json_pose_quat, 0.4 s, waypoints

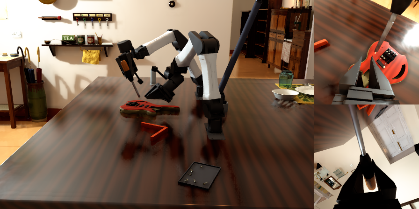R 456 77 955, -6 99 -14, -92 0 39, 29. L 369 76 854, 72 27 -64, 34 -94 -1, 24. Camera 263 1599 1262, 4 -96 -28, -100 -4 1
{"right": {"position": [0.456, 0.077, 0.955], "rotation": [0.345, -0.434, 0.618, 0.558], "gripper": 0.029}, "left": {"position": [0.369, 0.076, 0.854], "rotation": [0.080, -0.891, -0.153, -0.419], "gripper": 0.024}}

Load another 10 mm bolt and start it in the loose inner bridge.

{"right": {"position": [0.456, 0.029, 0.951], "rotation": [0.507, -0.400, 0.632, 0.429], "gripper": 0.019}}
